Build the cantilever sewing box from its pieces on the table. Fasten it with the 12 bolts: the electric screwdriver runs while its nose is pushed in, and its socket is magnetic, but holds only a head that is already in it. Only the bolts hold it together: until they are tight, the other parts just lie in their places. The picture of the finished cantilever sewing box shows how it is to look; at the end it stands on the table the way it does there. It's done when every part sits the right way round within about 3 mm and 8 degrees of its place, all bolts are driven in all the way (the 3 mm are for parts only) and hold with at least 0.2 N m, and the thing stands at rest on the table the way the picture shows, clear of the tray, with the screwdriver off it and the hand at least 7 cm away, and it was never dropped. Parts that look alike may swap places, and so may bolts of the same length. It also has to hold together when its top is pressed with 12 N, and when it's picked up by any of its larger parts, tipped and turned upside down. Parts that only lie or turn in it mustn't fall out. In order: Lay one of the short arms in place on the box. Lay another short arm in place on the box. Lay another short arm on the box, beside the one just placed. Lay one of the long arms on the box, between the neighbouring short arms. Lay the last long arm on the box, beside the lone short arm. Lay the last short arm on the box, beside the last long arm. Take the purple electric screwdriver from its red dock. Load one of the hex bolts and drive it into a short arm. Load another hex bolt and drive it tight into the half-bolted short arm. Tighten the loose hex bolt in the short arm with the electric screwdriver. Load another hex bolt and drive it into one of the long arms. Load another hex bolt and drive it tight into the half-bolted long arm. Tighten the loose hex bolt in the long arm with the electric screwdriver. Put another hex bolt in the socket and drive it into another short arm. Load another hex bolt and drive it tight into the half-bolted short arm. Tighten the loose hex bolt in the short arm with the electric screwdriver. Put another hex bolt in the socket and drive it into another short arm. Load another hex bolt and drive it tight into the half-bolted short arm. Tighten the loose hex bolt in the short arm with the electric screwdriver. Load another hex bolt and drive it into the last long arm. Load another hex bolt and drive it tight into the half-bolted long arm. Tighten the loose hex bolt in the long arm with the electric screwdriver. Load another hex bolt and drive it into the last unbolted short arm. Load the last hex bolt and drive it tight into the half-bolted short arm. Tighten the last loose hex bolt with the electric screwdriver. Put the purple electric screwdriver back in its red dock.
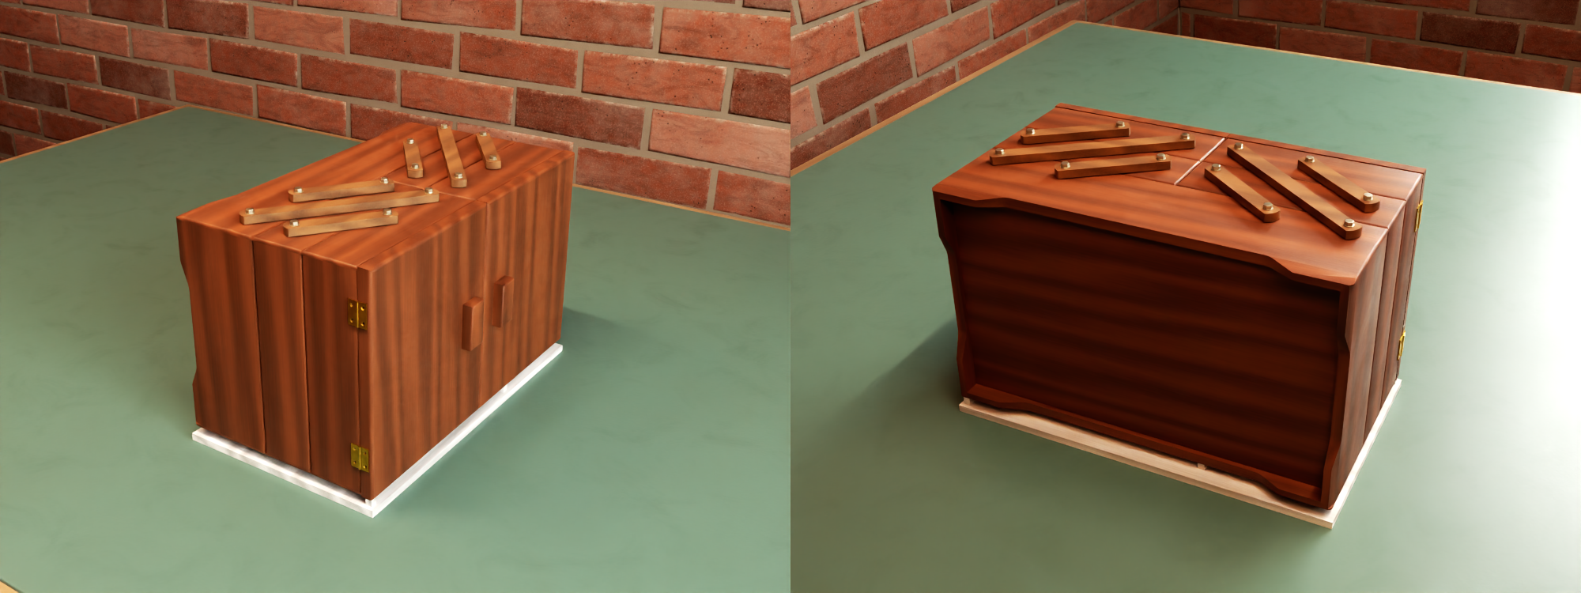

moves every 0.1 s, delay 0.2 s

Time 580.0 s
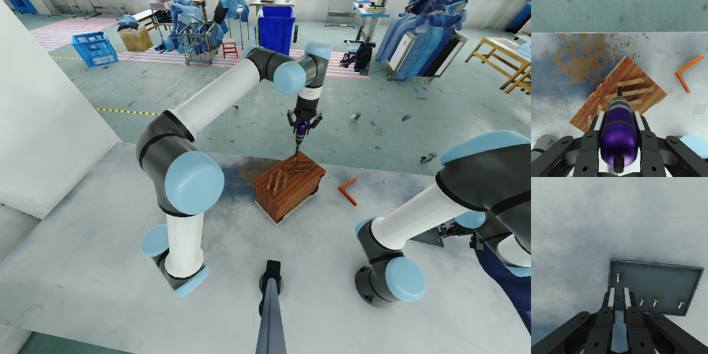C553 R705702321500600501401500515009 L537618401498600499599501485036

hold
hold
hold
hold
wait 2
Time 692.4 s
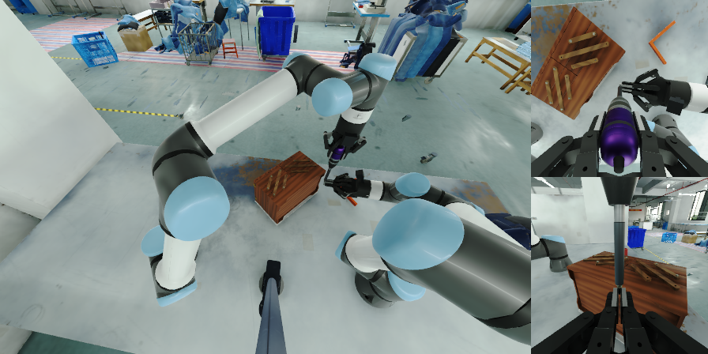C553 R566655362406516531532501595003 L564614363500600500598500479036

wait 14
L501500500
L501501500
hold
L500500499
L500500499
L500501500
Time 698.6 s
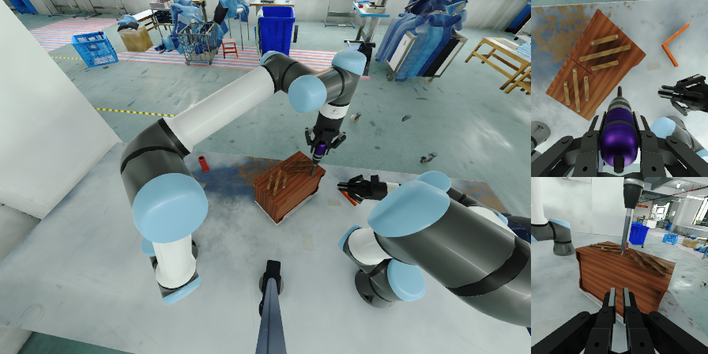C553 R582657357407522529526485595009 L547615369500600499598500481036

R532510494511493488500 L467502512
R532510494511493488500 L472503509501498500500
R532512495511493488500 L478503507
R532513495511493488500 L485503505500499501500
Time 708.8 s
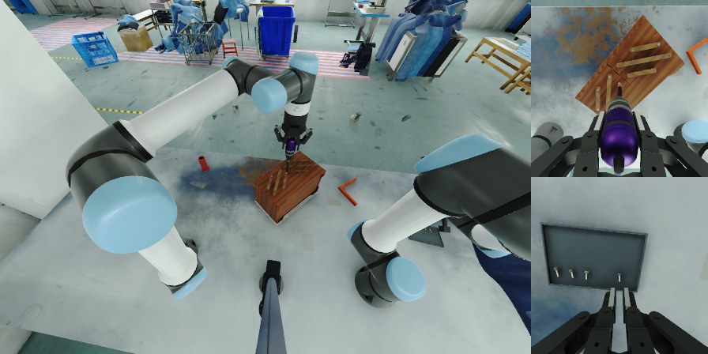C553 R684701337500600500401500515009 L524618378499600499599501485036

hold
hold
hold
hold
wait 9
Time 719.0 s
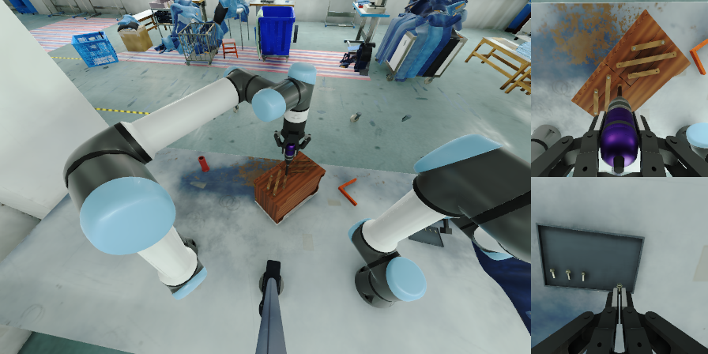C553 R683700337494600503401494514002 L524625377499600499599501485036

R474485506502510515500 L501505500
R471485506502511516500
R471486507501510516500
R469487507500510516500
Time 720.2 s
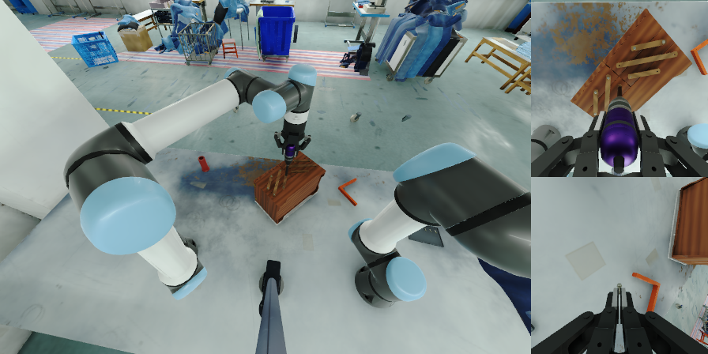C553 R646682345441579517439442554002 L524625377499600499599501485036

R469487508494509515500
R468486506493509515500
R467487504492508514500
R467487505492508514500 L500504501
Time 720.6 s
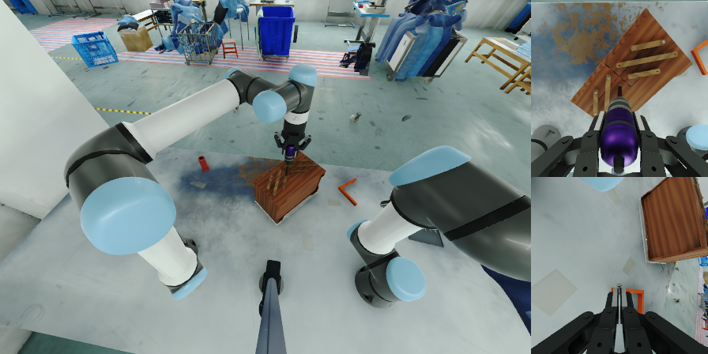C553 R632677348428567519459437566002 L525625377499600499599501485036

R468487507492508514500
R468487507491508514500 L500504501
R469488506490508513500
R469488506490508513500
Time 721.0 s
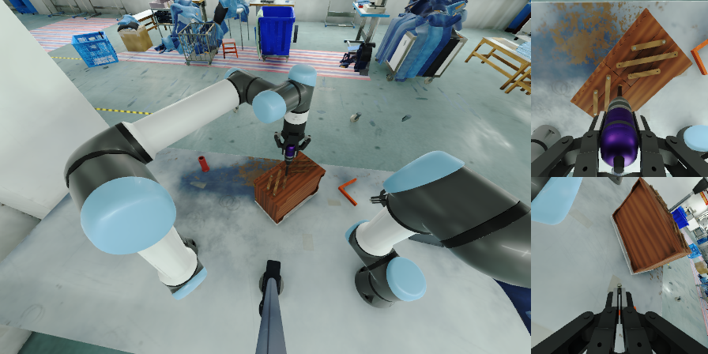C553 R618671350419554521480440578002 L524626377499600499599501485036

R470488507490508513500 L500505501
R469488508489507513500
R469489507489507513500 L500504500
R467490506489507513500
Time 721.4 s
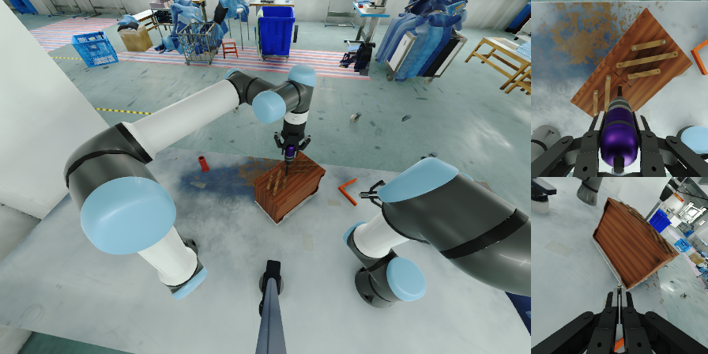C553 R605665353412542523500452587002 L524626377499600499599501485036

R468491505489507512500
R469490506488506512500 L501504500
R469489508488506512500
R471490508488506511500 L501505500
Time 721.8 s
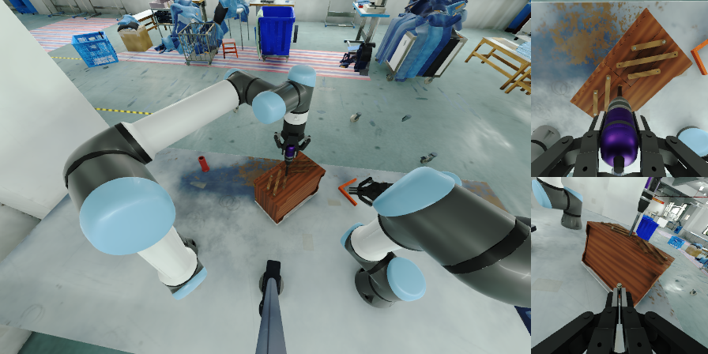C553 R591661356408530526517469594002 L524626377499600499599501485036

R473492507488506511500
R474493506489506510500
R475494505490505509500
R477496505493504506500 L500504500
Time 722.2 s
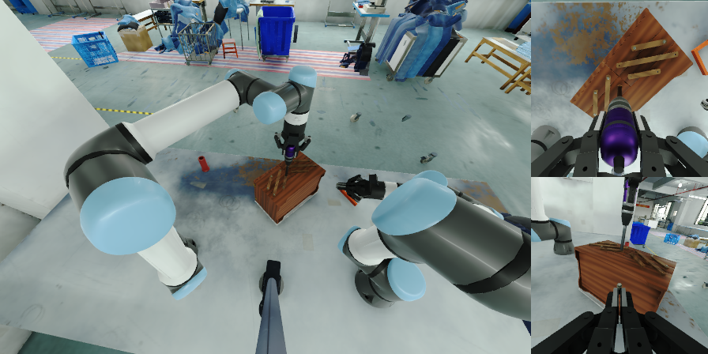C553 R579657360406520529528490596002 L525626377499600499599501485036

R478499505497502503500
R483500504 L500504501
R489501503
R494501502
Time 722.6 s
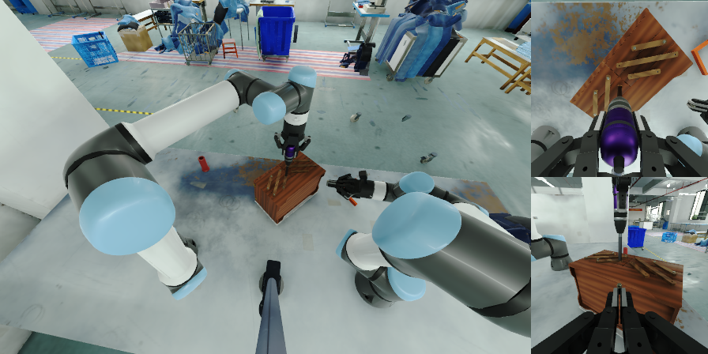C553 R569656362406516531532501595002 L524626377499600499599501485036

hold
hold
hold
hold
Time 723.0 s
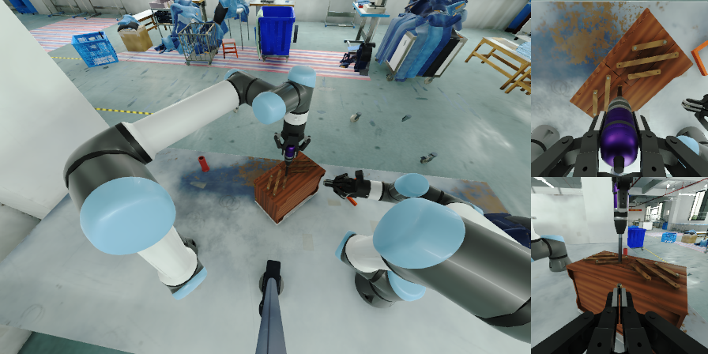C553 R566656362406516532532500595002 L524626377499600499599501486036

hold
L500502500
L500500500
L500499500
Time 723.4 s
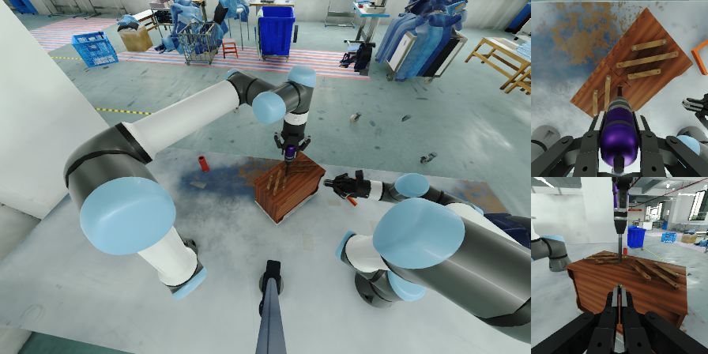C553 R566656362406516532532500595002 L524626377499600499599501485036

L501499500
hold
L500500500
hold
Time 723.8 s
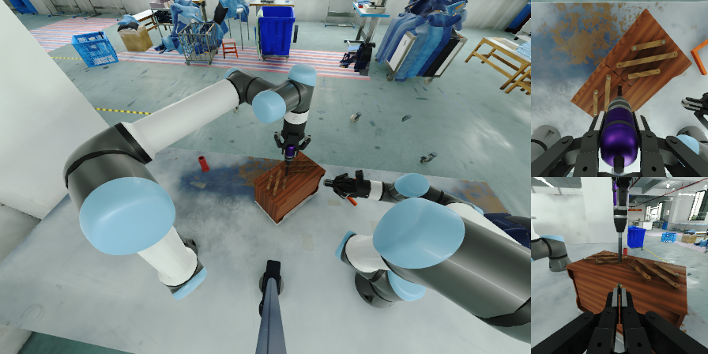C553 R567656362406516532532500595002 L524625377499600499599501485036

hold
hold
hold
hold
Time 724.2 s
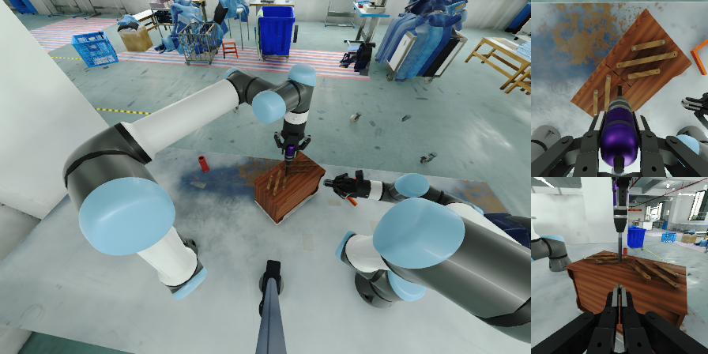C553 R567656362406516532532500595002 L524625377499600499599501485036

hold
hold
hold
hold
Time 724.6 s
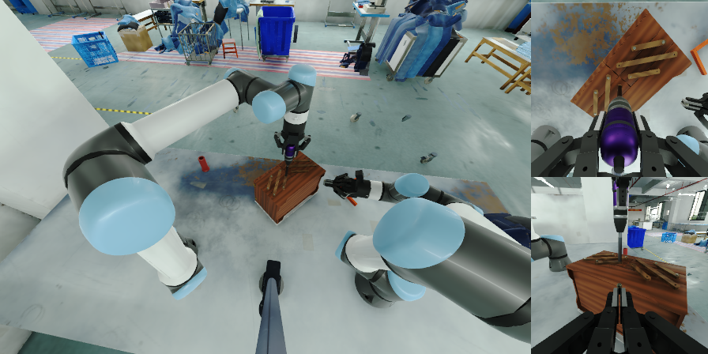C553 R567656362406516532532500595002 L524625377499600499599501485036

hold
hold
hold
hold
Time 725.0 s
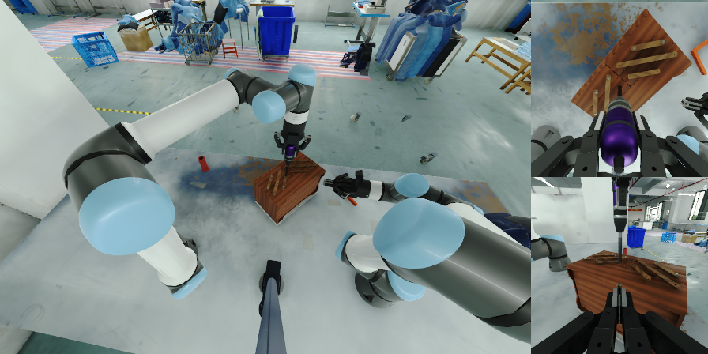C553 R567656362406516532532500595002 L524625377499600499599501485036

hold
hold
hold
L500499500
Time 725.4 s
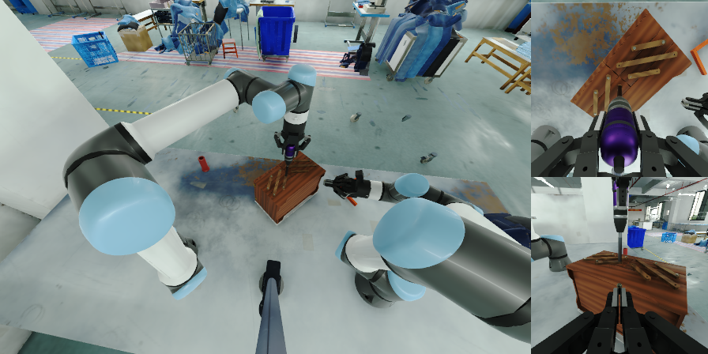C553 R567656362406516532532500595002 L524625377499600499599501485036

L500496501
L500494501
L500494501
hold
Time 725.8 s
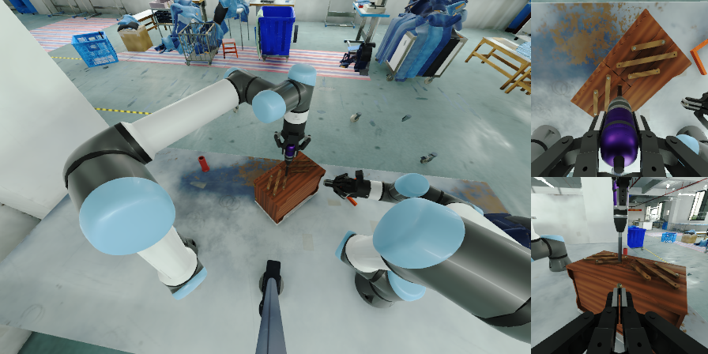C553 R567656362406516532532500595002 L524625377499600499599501485036

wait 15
L499498499
L499495495
L498492489
L496493480
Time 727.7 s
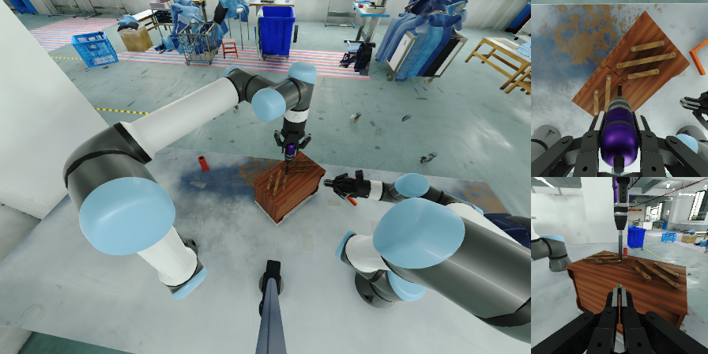C553 R566656362406516532532500595002 L524624377499600500599501485036

L494497475
L495500475
L495500478
L495500481
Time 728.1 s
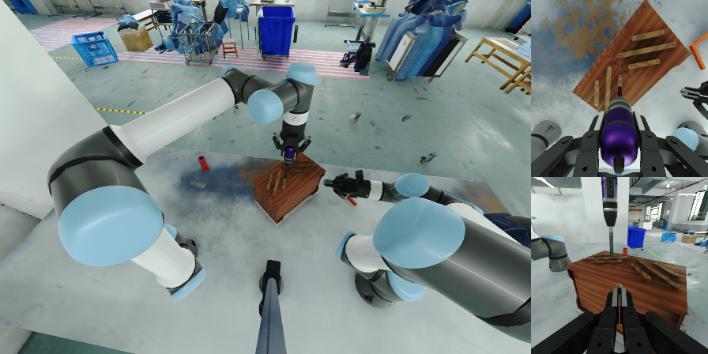C553 R567656363406515532532500595002 L523622370499600500599500485036

L496501486
L498503491
L500503496
hold
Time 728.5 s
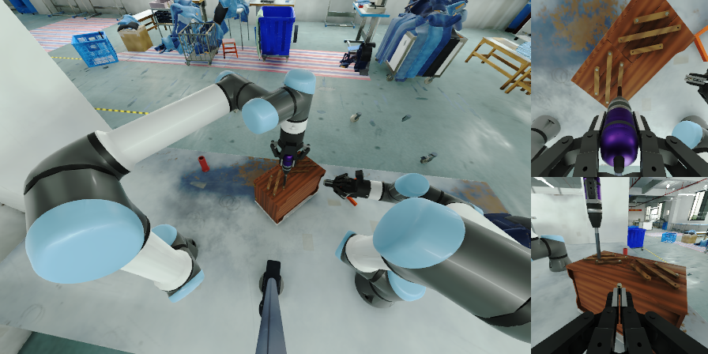C553 R567656362406515532532500595002 L521622362499600500599500485036

L500500500
hold
hold
hold
hold
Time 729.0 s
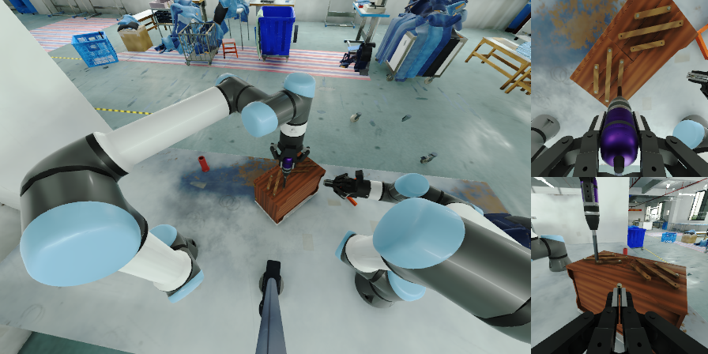C553 R567656362406516532532500595002 L520624360499600500599501485036

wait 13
L500500500
L499500500
L499500500
hold
L500500500
hold
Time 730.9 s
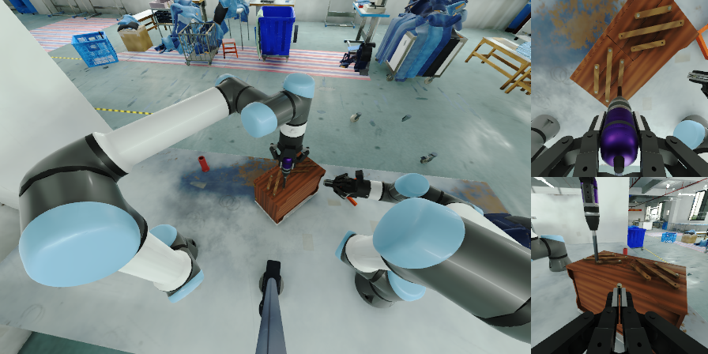C553 R567656362406516532532500595002 L520624360499600500599501485036

hold
hold
hold
hold
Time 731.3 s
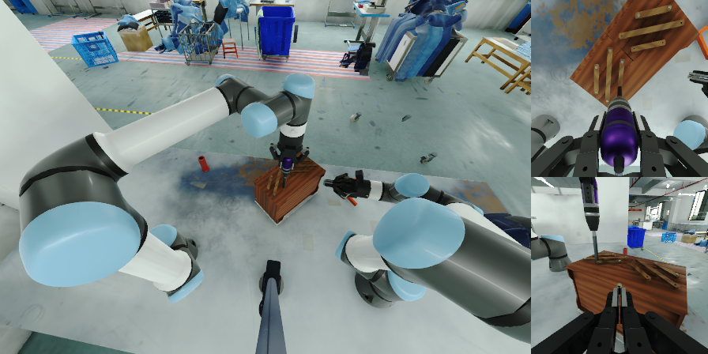C553 R567656362406516532532500595002 L520624360499600500599501485036

hold
hold
hold
hold
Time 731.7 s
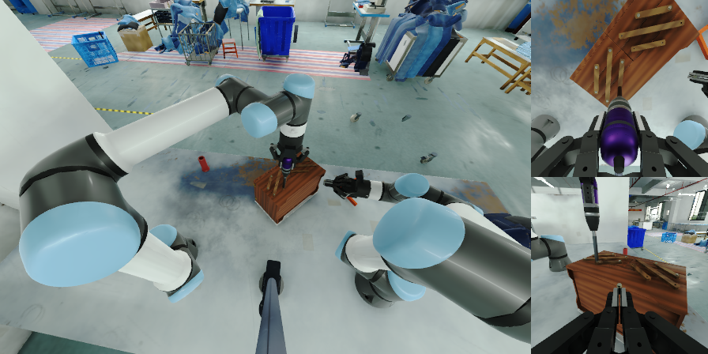C553 R567656362406516532532500595002 L520624360499600500599501485036

hold
hold
hold
hold
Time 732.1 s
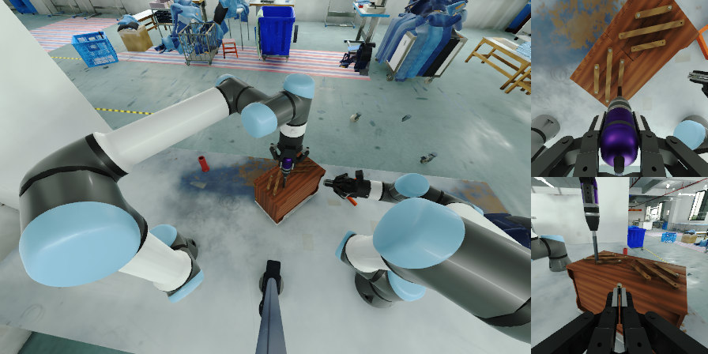C553 R567656362406516532532500595002 L520624360499600500599501485036

hold
L500500500
L500502500
L500503500
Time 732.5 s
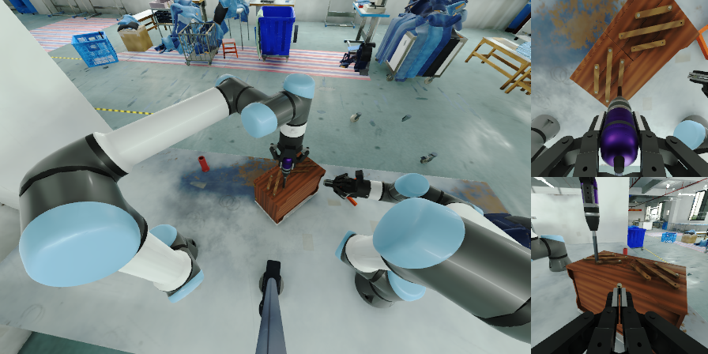C553 R567656362406516532532500595002 L520624360499600500599501485036

L500504501
L500505501
L500505501
L500505500
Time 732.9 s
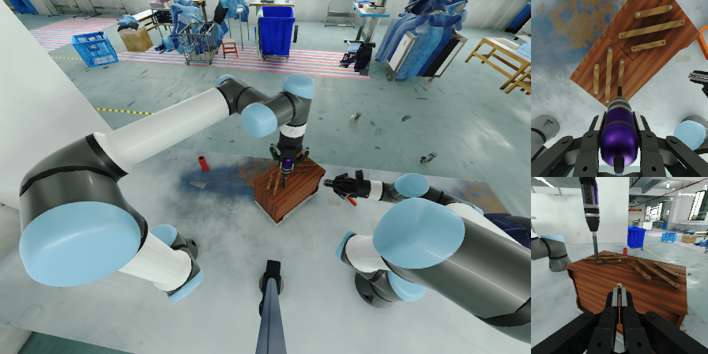C553 R567656363406516532532500595002 L520625361499600499599501485036

L500505500
L500505500
hold
L500504499
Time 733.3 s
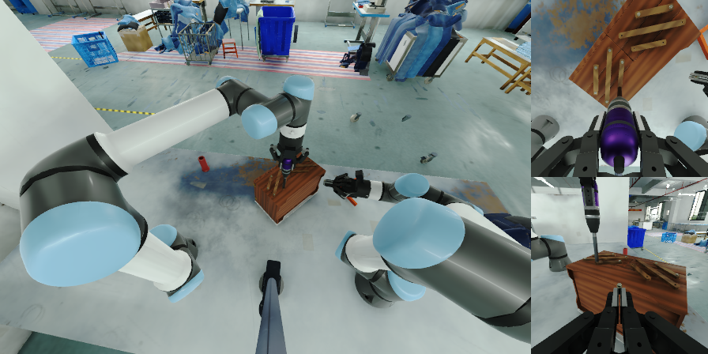C553 R567656363406516532532500595002 L520625361499600499599501485036

L500504499
hold
hold
hold
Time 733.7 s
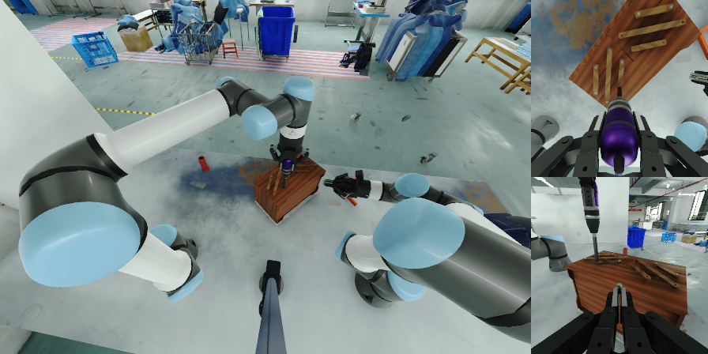C553 R567656363406516532532500595002 L520626360499600500599501485036

L499504500
hold
L500504500
L500505500
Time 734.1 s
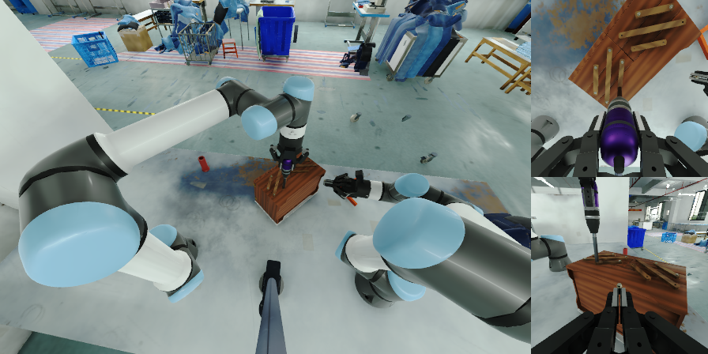C553 R567656362406516532532500595002 L520626360500600500599500485036

hold
hold
hold
hold
